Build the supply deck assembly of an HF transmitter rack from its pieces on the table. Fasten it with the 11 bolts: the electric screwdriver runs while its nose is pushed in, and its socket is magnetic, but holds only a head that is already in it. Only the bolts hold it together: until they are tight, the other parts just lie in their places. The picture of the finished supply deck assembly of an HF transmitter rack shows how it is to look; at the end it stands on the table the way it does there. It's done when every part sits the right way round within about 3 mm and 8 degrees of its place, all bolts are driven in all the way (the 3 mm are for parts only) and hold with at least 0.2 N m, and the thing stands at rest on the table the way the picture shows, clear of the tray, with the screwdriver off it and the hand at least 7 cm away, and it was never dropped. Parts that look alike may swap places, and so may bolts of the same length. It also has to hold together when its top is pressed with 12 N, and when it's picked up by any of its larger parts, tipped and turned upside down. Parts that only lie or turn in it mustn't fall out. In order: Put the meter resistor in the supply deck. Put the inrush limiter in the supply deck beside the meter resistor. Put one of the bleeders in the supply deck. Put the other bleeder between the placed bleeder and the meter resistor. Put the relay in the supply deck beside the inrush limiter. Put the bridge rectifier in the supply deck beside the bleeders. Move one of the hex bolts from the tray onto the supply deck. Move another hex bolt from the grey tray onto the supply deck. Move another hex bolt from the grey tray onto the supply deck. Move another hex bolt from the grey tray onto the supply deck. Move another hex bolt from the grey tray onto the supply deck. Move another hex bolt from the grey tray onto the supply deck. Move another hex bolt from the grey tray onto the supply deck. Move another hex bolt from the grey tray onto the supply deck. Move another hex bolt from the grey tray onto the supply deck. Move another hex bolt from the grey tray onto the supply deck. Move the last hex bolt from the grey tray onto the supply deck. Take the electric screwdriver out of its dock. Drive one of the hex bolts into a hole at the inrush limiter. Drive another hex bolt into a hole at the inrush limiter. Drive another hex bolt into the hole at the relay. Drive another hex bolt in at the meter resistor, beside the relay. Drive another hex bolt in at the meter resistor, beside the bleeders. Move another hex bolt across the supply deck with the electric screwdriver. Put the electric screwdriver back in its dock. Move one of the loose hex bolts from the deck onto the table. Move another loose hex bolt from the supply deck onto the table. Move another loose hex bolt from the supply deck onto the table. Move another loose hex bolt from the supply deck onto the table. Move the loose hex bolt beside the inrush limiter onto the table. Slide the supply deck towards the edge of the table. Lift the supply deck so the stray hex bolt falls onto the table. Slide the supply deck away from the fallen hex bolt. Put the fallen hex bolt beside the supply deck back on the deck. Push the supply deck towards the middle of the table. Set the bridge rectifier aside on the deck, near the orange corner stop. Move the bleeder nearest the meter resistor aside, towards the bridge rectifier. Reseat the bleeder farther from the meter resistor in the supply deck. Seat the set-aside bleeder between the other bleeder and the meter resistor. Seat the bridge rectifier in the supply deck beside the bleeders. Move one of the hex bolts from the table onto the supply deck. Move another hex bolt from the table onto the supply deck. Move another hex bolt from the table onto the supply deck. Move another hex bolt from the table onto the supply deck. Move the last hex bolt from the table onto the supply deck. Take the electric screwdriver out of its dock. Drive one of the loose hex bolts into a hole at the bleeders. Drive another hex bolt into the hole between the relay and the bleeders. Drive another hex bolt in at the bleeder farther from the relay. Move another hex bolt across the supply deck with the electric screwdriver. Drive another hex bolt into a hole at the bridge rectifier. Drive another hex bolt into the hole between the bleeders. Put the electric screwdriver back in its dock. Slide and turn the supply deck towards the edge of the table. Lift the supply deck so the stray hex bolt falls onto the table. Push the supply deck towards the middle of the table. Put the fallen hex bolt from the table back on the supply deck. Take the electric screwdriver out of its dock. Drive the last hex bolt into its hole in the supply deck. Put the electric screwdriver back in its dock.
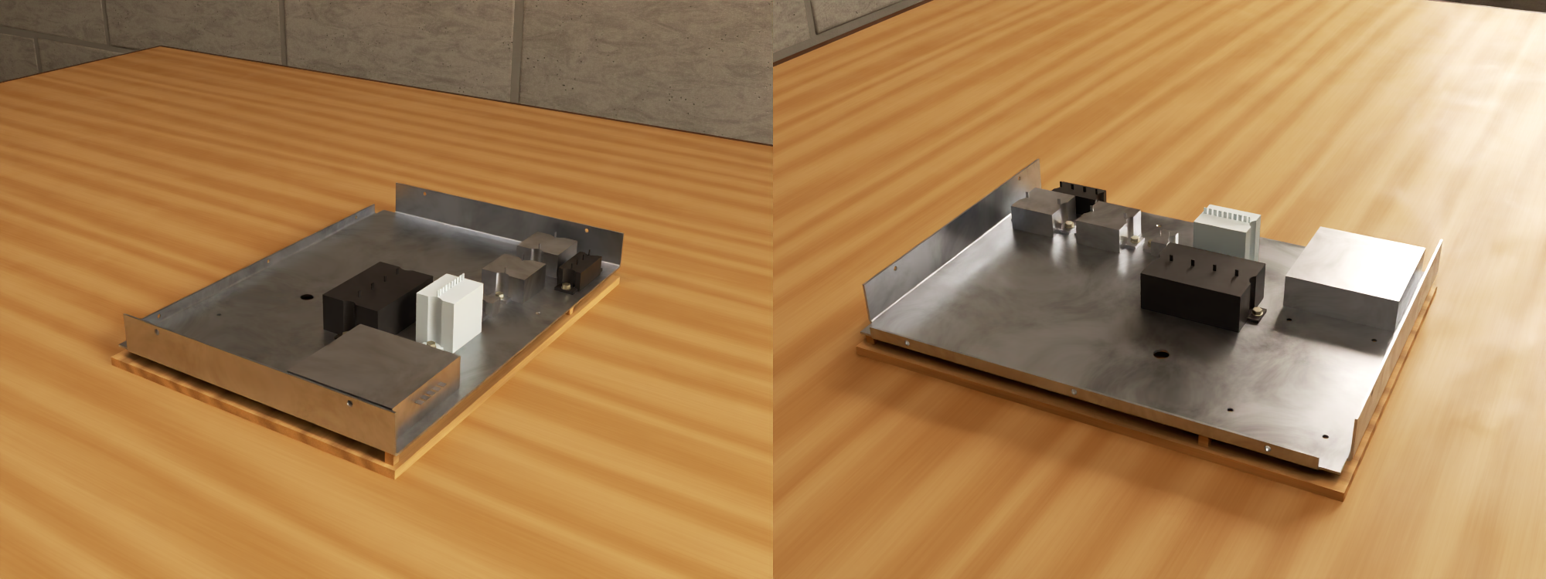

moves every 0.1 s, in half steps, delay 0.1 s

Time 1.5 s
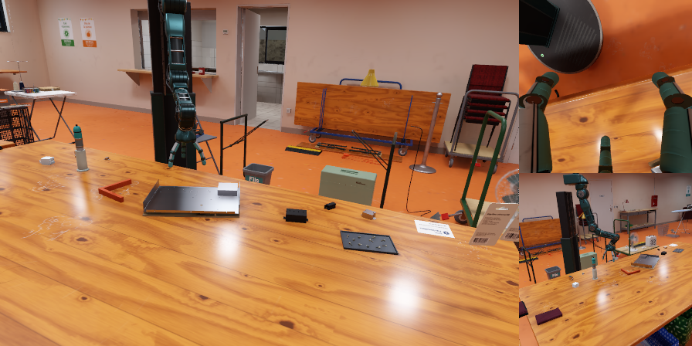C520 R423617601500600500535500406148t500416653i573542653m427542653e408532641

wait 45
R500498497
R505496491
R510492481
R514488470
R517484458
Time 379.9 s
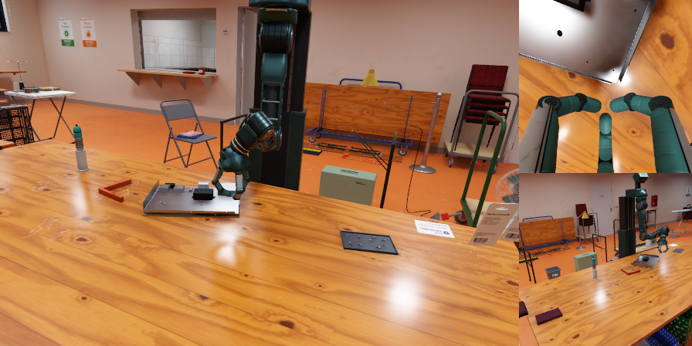C520 R488606480498600499599502487015t500484637i514508637m486508637e513571540

R607506466497462497500
R610506466497462497500
R608504470499464498500
R608500473499466498500
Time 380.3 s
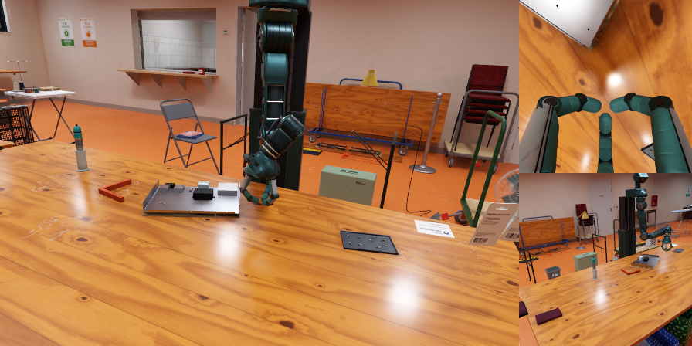C520 R511607473499600498599501515015t500484637i514508637m486508637e516571539

R607498476500468497500
R606498477500470497500
R606498474502472499500
R606498471502474499500
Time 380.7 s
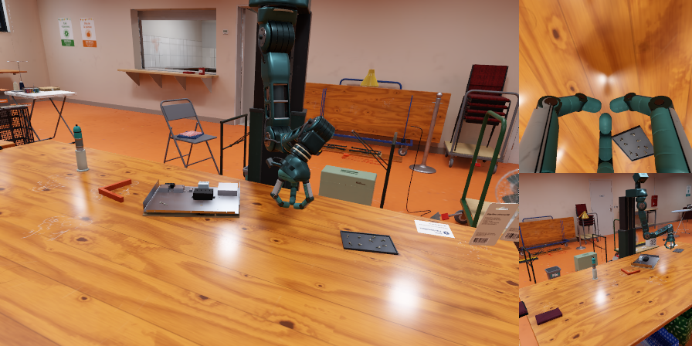C520 R533607468500600498593501537015t500484637i514508637m486508637e522570534

R608500470502474499500
R608504470503476500500
R609508472503478500500
R609508475500478500500
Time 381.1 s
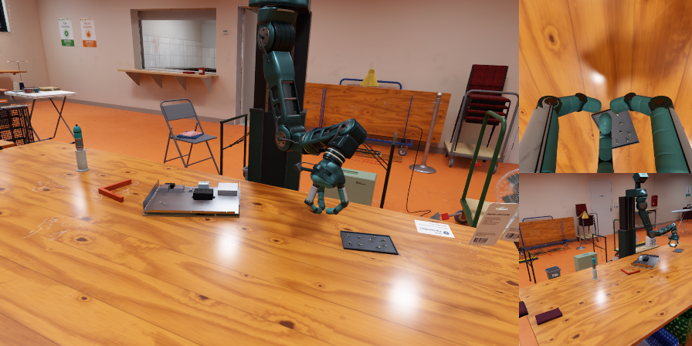C520 R556607462499600500584501554015t500484637i514508637m486508637e532567525

R606506477500480500500
R606506477502480499500
R599506478500480497500
R582508483499482498500
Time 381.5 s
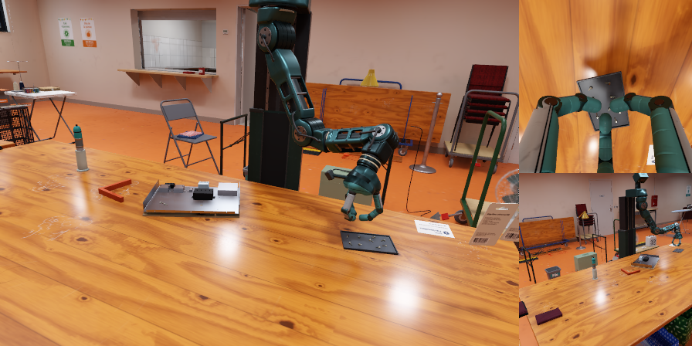C520 R579609457498600501575501566015t500484637i514508637m486508637e545559516

R559508490499488498500
R539504494500492497500
R522502498
R507502499499498498500
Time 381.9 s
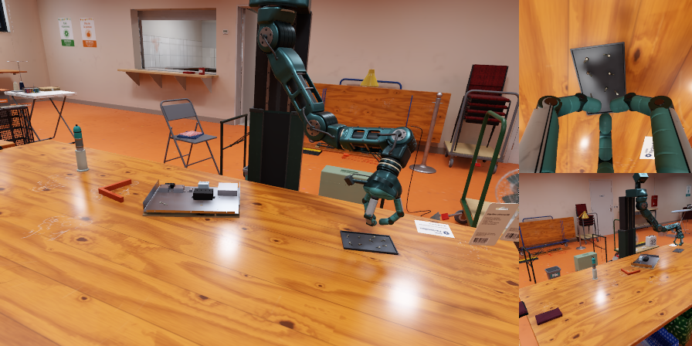C520 R590610455499600501569500572015t500484637i514508637m486508637e554553512

hold
hold
hold
hold
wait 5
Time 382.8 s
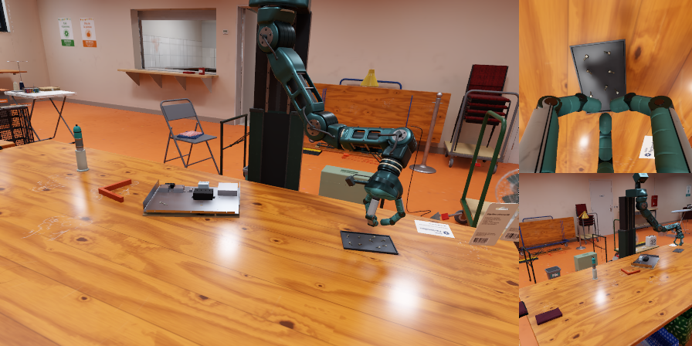C520 R591610455499600500569501572015t500484637i514508637m486508637e554553512

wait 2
R500504500
R500510500500502500500
R502520499500506500500
R502528496500508500500
R503536495499508498500
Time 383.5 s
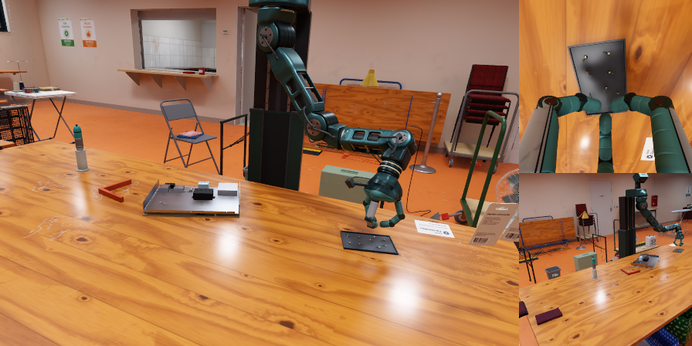C520 R591613455499600500571501571015t500484637i514508637m486508637e555553512

R502542496499508498500
R502540499500506500500
R502534499500504500500
R500526500
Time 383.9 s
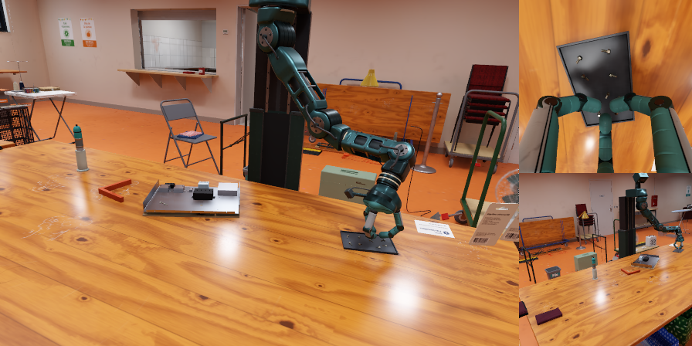C520 R591621454499600500574501567015t500484637i514508637m486508637e557550510

R500520500
R500512500
R498510501
hold
